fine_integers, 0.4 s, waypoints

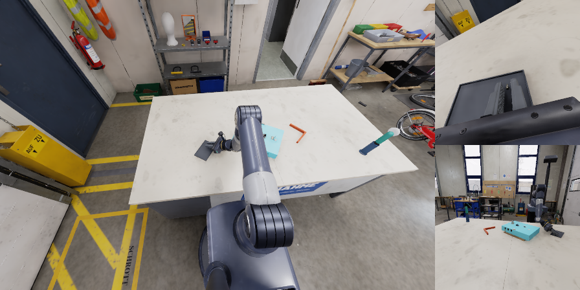R 621 150 17, 45 77 -46, 87 -50 0, 15. Base. Head -6 54. Camera 14 146 843, 58 -6 -81, -10 -99 0
62101,15045,1739,-20017,-11520,-12218,1505,0,0,0,-1031,9414

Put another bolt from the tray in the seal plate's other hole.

62069,15144,1555,-20014,-11519,-12210,1069,0,-1,0,-1036,9412
